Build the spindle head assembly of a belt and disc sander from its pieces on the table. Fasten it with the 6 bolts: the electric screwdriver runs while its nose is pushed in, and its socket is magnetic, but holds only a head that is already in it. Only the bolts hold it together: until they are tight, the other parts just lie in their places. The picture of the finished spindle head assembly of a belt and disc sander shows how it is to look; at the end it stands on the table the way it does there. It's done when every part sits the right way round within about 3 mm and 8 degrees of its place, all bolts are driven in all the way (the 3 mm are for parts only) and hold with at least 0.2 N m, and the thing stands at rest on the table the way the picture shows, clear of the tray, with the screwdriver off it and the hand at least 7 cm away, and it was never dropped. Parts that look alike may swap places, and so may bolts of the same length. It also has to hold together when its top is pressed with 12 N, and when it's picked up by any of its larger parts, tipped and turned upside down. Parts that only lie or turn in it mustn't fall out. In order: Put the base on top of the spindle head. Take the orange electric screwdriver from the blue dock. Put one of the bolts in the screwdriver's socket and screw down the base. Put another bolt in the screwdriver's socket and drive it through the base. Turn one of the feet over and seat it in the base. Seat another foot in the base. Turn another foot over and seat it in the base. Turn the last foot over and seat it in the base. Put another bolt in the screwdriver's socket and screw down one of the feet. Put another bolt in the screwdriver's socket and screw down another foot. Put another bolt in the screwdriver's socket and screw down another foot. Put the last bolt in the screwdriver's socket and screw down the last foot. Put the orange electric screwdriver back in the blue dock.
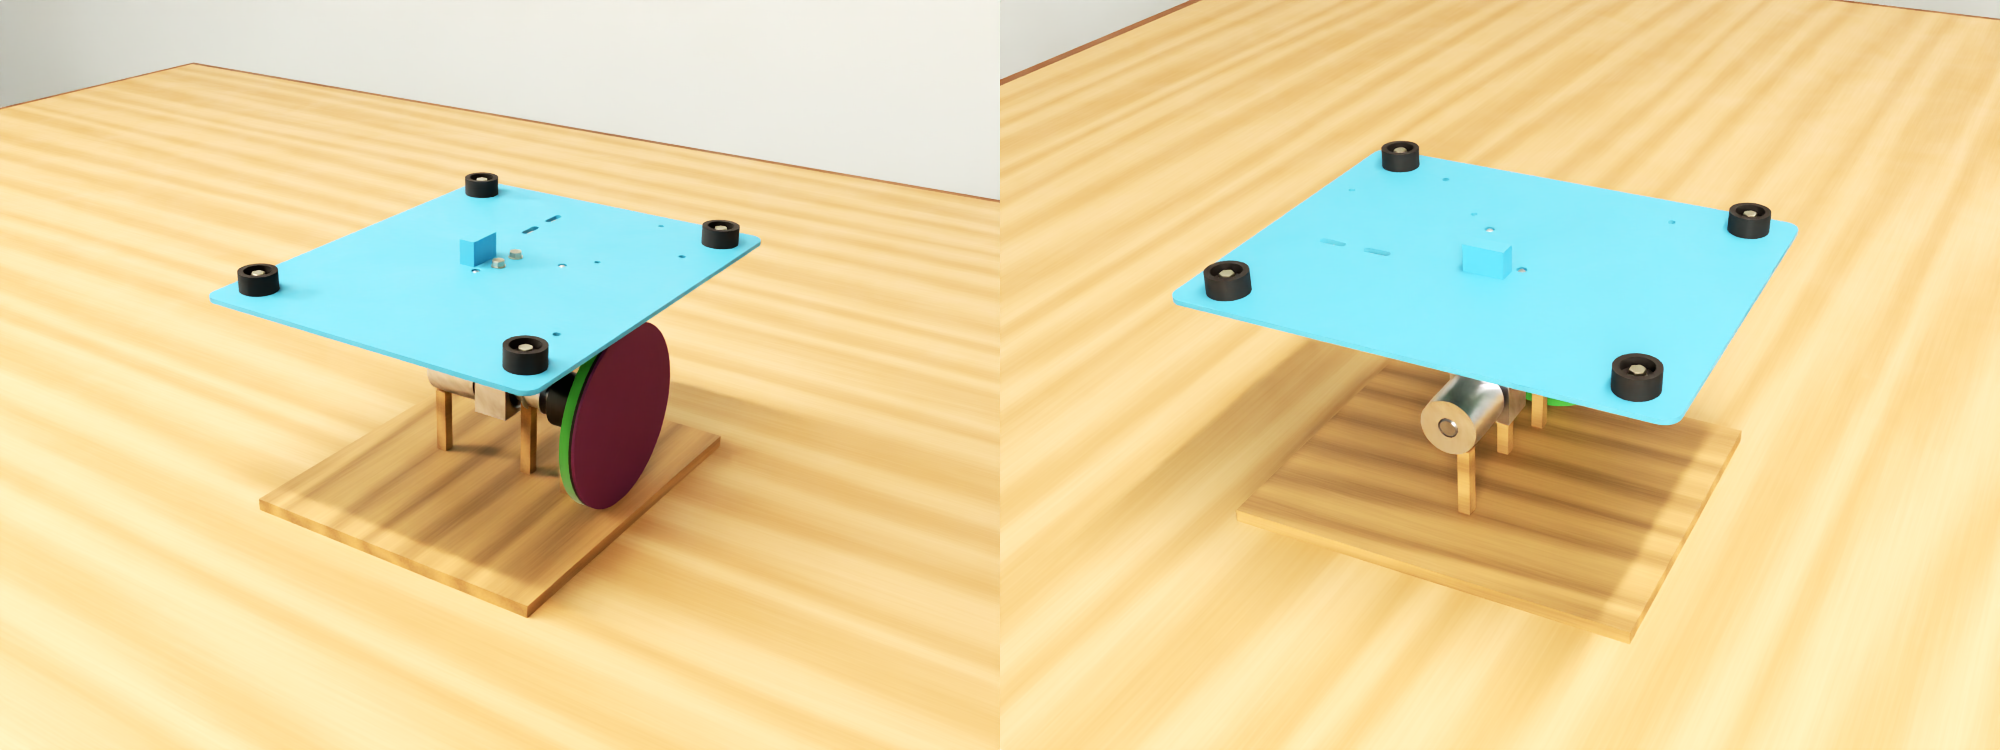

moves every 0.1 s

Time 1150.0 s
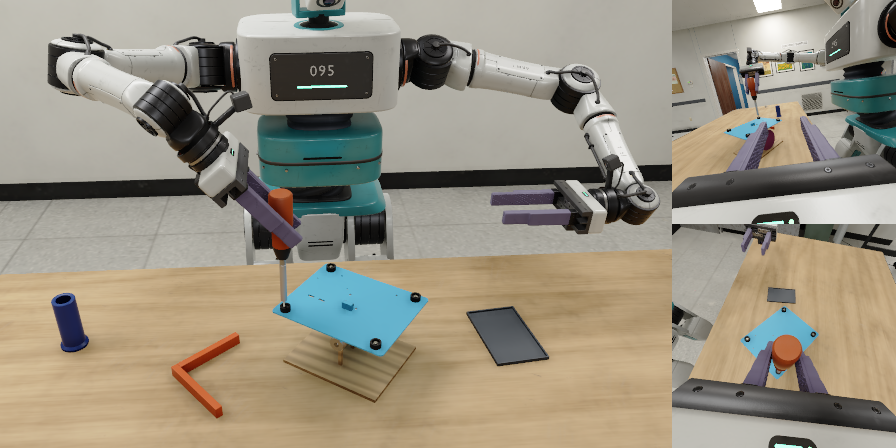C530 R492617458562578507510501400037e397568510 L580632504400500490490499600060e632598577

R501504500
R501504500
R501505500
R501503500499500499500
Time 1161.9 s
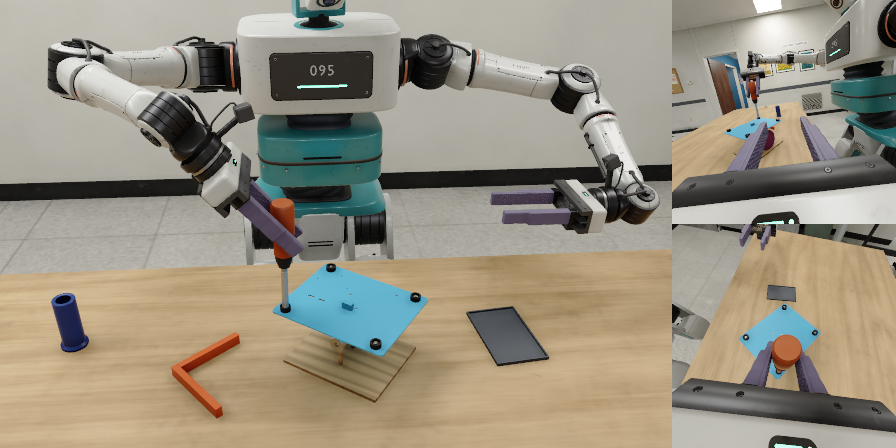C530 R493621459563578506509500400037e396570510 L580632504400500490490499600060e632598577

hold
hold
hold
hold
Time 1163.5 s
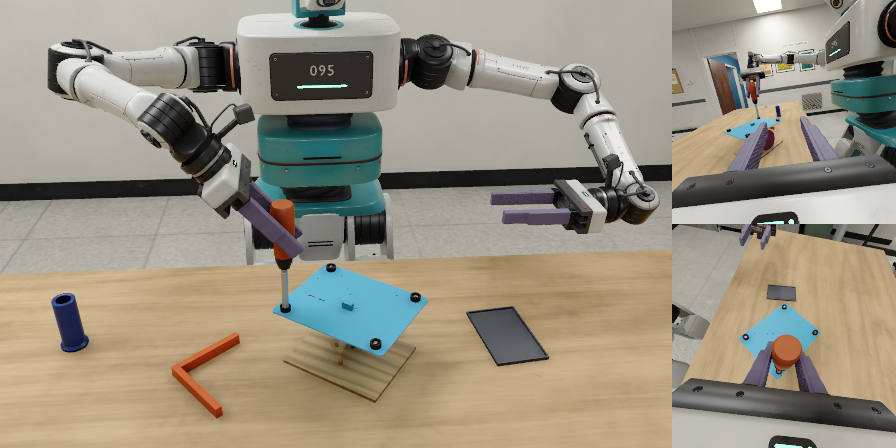C530 R493622459563578506509500400037e396570510 L580632504400500490490499600060e632598577

hold
hold
hold
hold
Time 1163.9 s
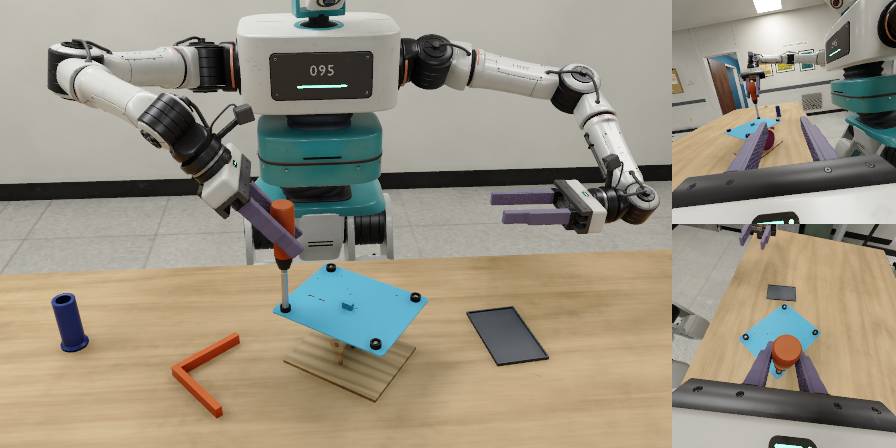C530 R493622459563578506510500400037e396570510 L580632504400500490490499600060e632598577

hold
hold
hold
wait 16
R501504500
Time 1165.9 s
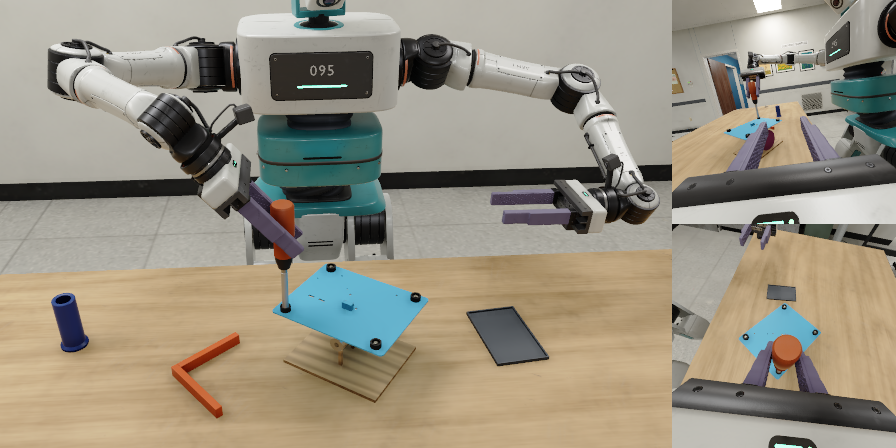C530 R493622459563578506509500400037e396570510 L580632504400500490490499600060e632598577

R501500500
R501496500
R501491500
R500483500
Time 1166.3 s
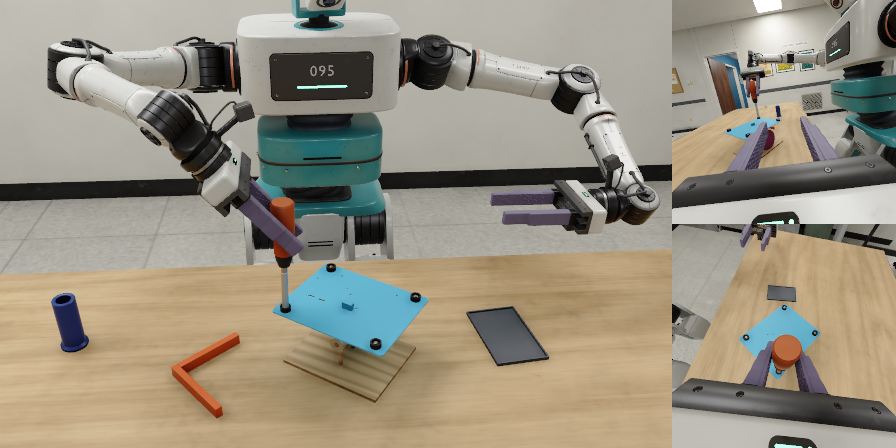C530 R493620459563578506510500400037e396570510 L580632504400500490490498600060e632598577

R498472500
R488476502
R472487504
R459495506
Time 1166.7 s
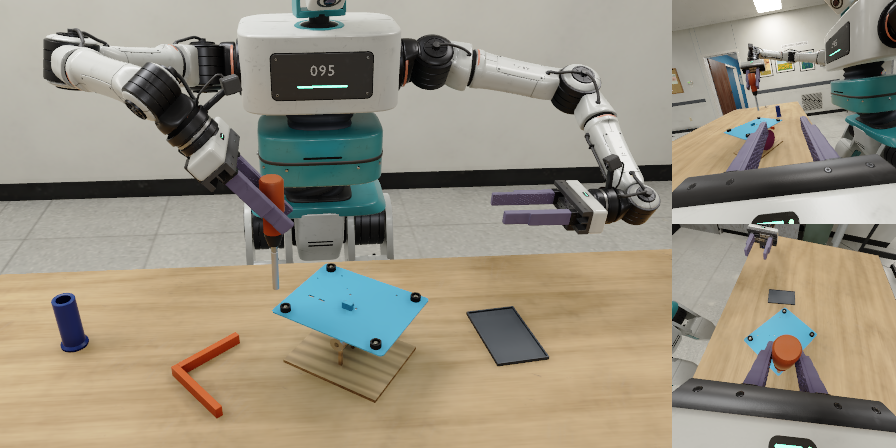C530 R487611459563578506509500400037e393567513 L580632504400499490490499600060e632598577

R452500506e474503520 L499500500
R450502505 Le500497498
R451502505
R451502505
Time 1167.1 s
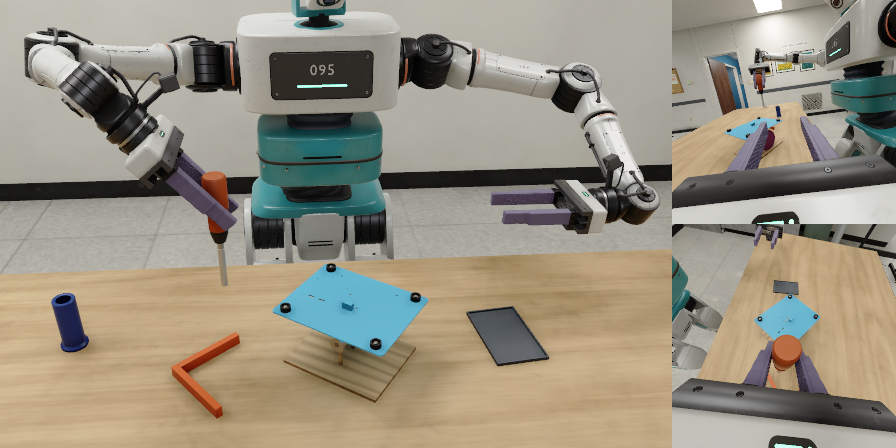C530 R465612462563577506509500400037e381569523 L580631504400500490490499600060e632597576

R451502505
R451501505
R450502505
R451501505
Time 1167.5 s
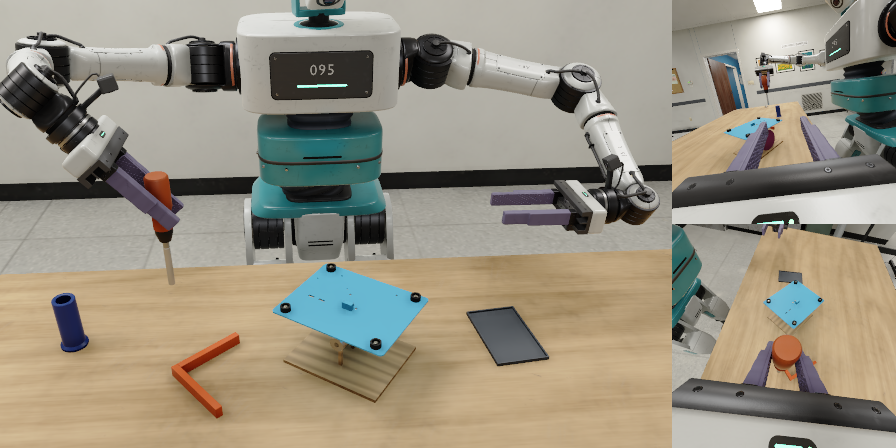C530 R443613464563577506509500400037e373572531 L580632504400500490490499600060e632597576

R452499505
R453499505
R453501506
R452502507
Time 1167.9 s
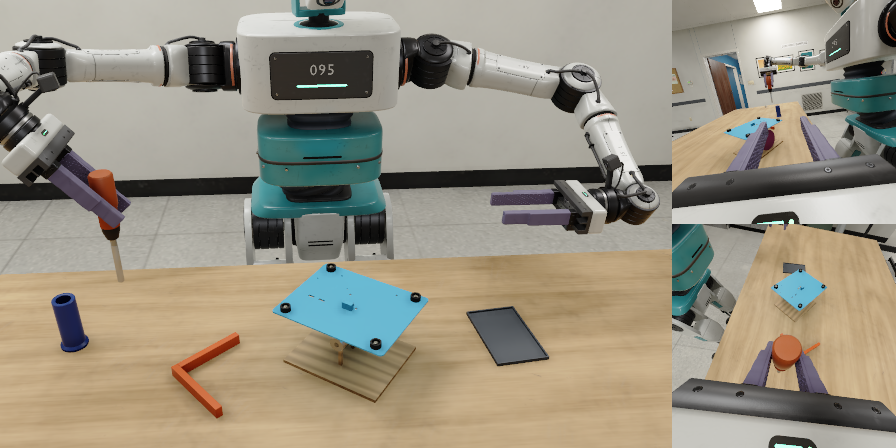C530 R421613466563577506510500400037e369575537 L580632504400500490490499600060e632597576

R451502508
R453504507
R457509505
R467517503
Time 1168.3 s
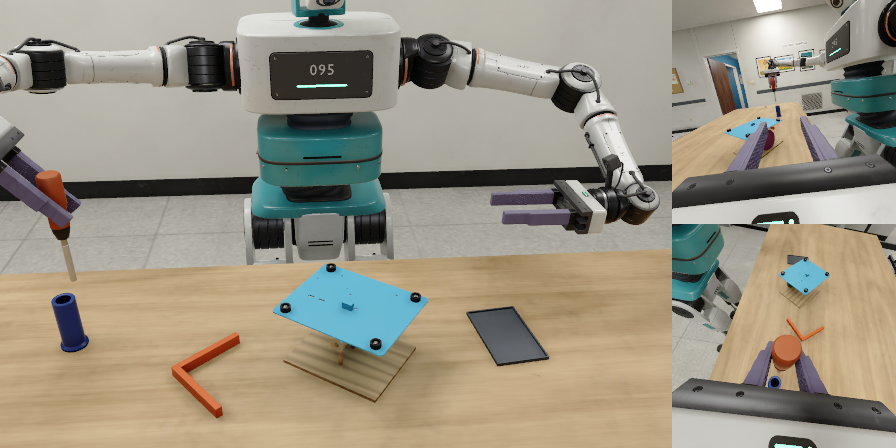C530 R400615469563577506509500400037e367577539 L580632504400500490490499600060e632597576

R484526501
R496531500
R501532500
R500532501
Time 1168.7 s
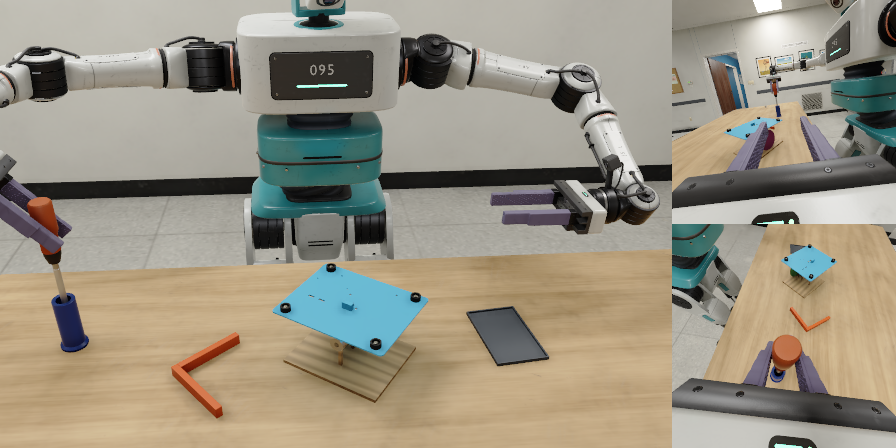C530 R396629470563577506510500400037e367581539 L580632504400500490490499600060e632597576

R499531501
R499529500
R499525500
R499519499
